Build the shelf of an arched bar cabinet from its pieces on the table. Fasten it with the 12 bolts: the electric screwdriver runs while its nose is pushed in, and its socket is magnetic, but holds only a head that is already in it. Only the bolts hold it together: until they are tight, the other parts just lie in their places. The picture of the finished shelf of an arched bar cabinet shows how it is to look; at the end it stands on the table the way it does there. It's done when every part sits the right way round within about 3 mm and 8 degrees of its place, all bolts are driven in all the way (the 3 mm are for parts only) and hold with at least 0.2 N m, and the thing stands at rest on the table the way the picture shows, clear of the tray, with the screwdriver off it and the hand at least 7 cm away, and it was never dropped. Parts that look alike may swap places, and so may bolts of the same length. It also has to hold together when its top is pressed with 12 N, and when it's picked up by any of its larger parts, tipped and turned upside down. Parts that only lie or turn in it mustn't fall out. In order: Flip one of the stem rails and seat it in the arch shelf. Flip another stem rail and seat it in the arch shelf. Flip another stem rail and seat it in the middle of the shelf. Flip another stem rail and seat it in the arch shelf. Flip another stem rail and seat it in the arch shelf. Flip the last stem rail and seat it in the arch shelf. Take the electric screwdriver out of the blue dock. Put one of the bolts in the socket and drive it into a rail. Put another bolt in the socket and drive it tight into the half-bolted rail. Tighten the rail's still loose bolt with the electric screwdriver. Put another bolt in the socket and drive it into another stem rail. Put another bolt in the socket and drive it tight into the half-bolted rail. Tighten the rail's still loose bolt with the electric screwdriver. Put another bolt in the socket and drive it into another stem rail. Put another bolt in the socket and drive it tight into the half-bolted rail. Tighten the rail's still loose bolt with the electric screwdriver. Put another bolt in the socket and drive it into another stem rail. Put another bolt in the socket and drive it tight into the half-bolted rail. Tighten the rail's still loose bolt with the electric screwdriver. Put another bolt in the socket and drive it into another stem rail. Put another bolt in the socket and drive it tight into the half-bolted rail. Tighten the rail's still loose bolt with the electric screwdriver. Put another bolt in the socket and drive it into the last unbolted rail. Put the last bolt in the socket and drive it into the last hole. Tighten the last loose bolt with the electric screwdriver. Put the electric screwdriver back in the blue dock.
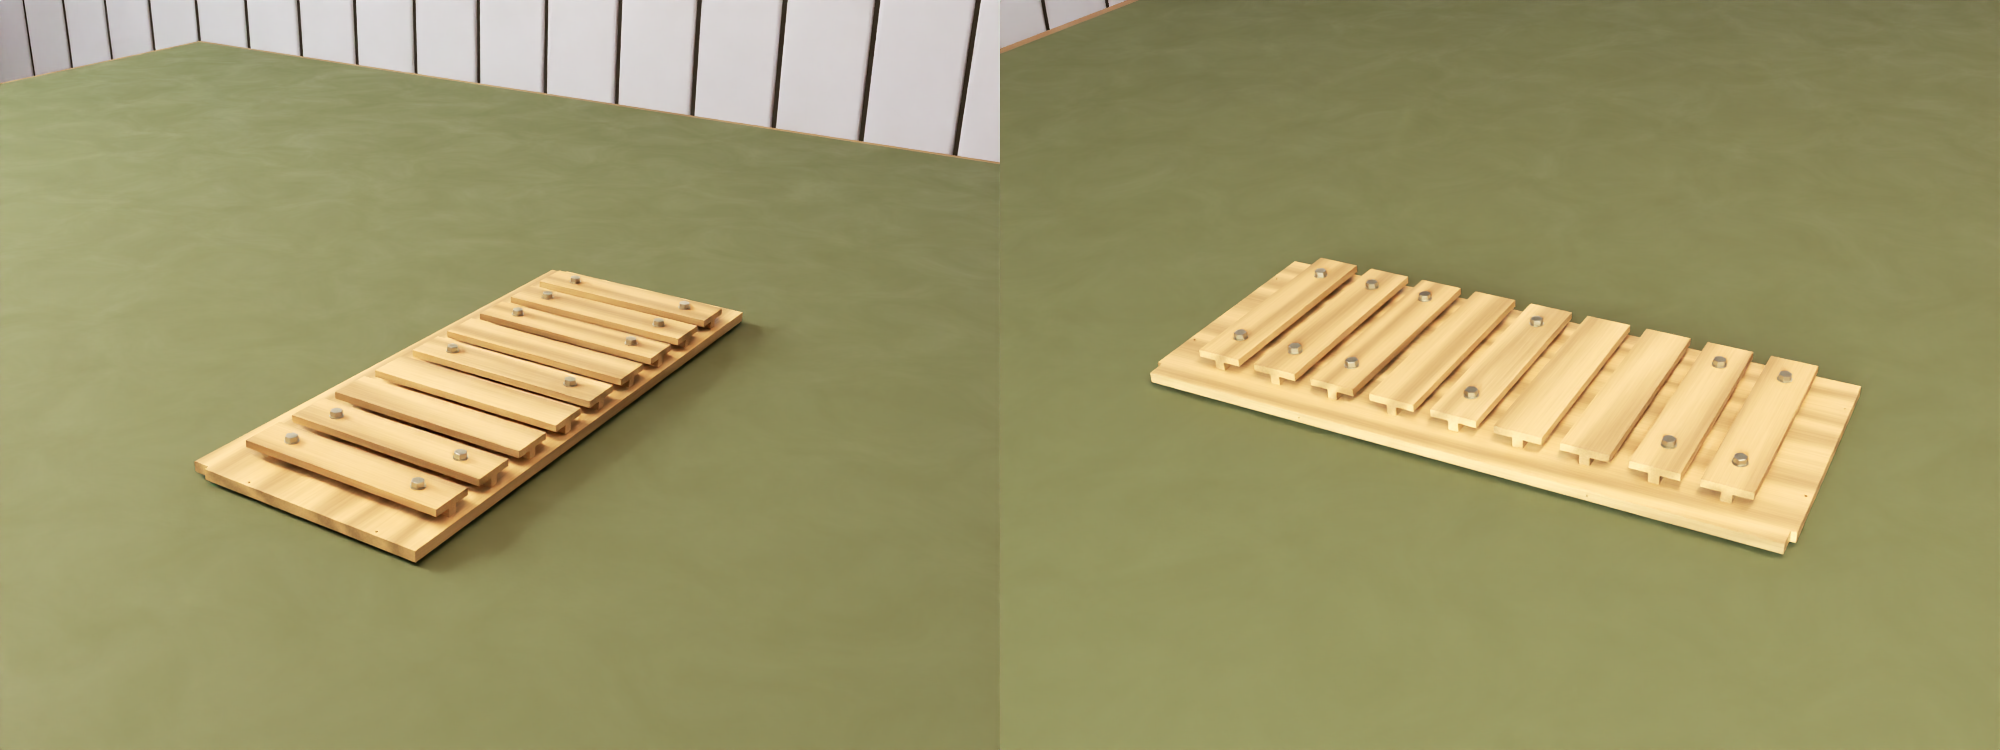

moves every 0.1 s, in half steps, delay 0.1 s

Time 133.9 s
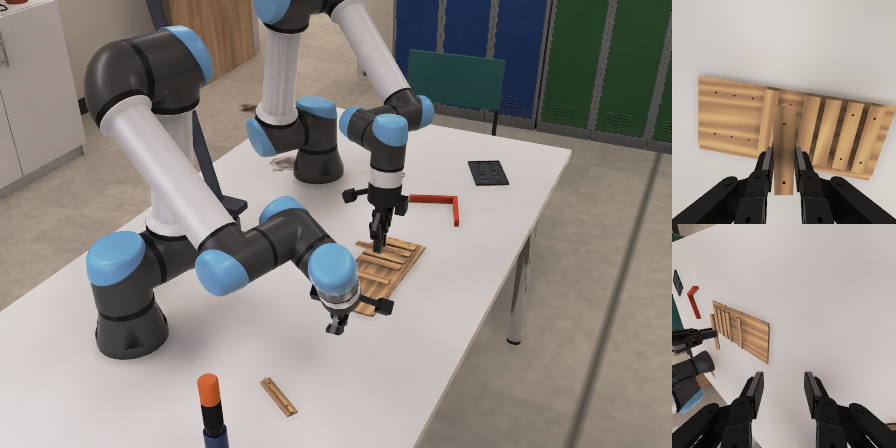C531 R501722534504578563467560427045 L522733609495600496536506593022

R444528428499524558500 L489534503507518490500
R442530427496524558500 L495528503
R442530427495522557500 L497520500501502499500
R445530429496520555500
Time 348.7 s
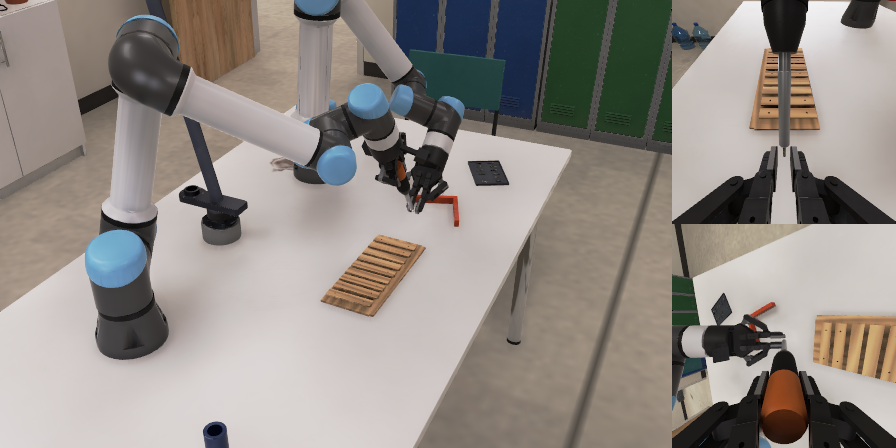C531 R535700635527583548461555426033 L548735659464565433412499547014

hold
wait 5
R499496499 L501498501
R498492496 L502496504
R497488495 L505496507
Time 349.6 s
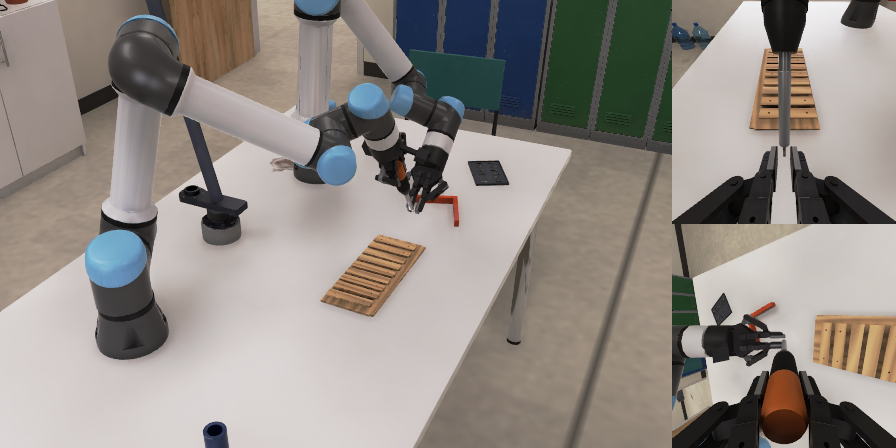C531 R535699635527583548461555426033 L548735659463565433412499547014

R493486496496502504500
R489484501488502511500 L496502496
R482484508475502516500 L485508481500500500495
R477488517463502523500 L477518463501498499500
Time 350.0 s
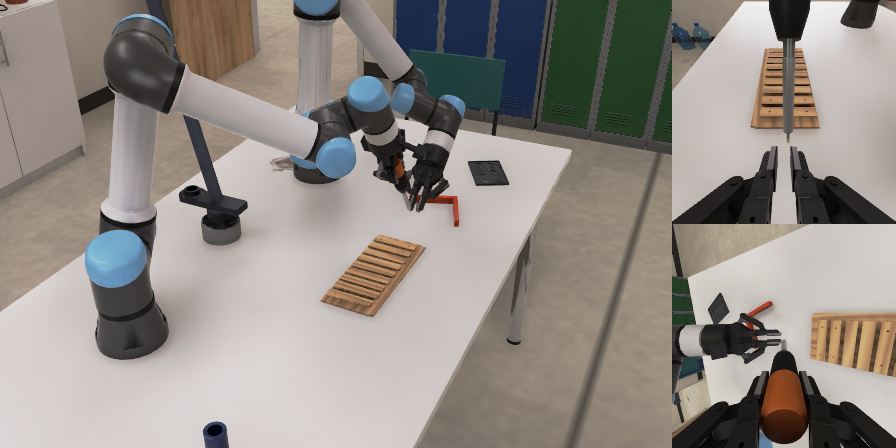C531 R533697635525586544459550424033 L548735659464565433412499547014

R473492521455500527500 L469526451
R474502523453498522500 L464530444
R478508521458496516500 L466530445
R485516516471496512500 L472530456497500500500
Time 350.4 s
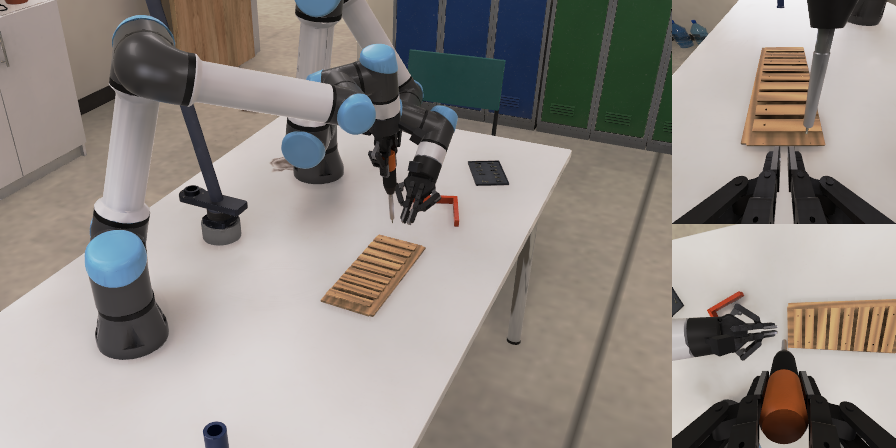C531 R528696639508598516452518414033 L542739649464566434412499547008

R492518509483498507500 L482528473
R496518502 L491522486
R499512501 L496514496
L500508500
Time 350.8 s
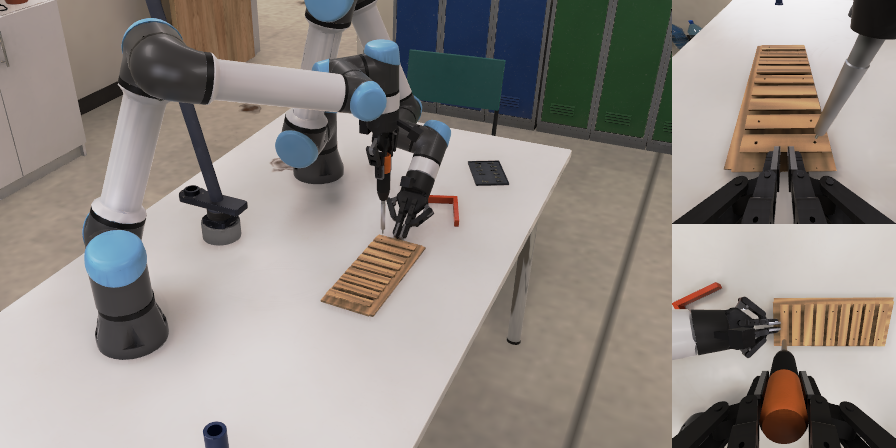C531 R526700641502600501453502412033 L537745643464565433412500547008

L500504500
hold
hold
hold
hold
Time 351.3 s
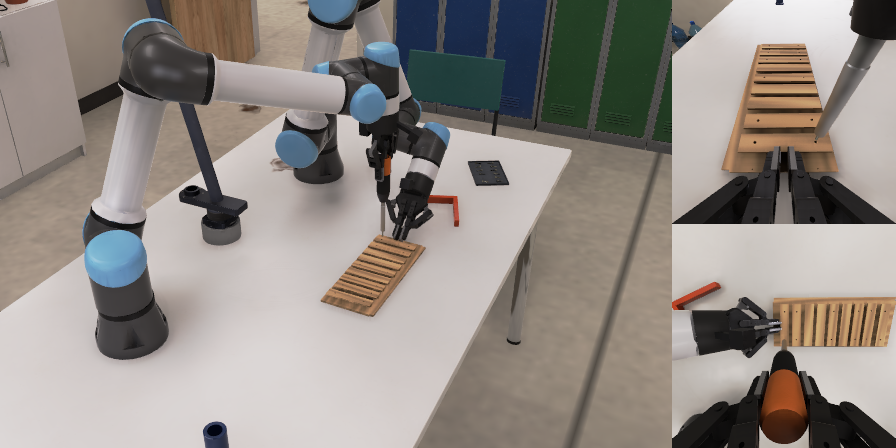C531 R526701641502600501453502412033 L537746643464565433412500547008

hold
hold
hold
hold
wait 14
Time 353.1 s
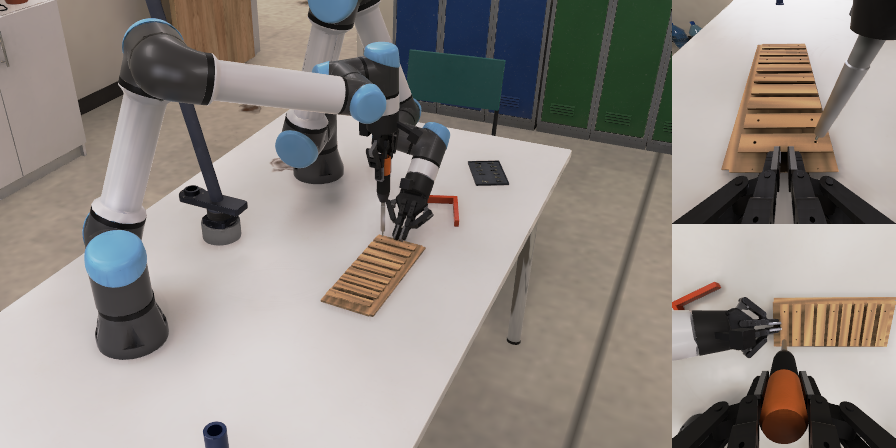C531 R526701641502600501453502412033 L537746643464565433412500547008

hold
hold
hold
hold
